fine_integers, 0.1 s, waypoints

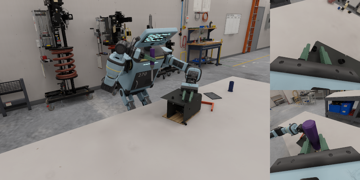R 558 -281 443, 54 76 -38, 82 -58 0, 27. L 682 -100 168, 40 -71 -58, -87 -49 1, 33. Base. Camera 1352 -924 624, -79 50 -35, 54 84 -4
55799,-28128,44266,-19991,-10350,-13462,2732,68201,-9994,16765,21084,-12191,10872,3342,0,0,0

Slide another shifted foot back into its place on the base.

55826,-28062,44322,-19913,-10459,-13430,0,68213,-9987,16586,21073,-12248,10928,3342,-13,36,9
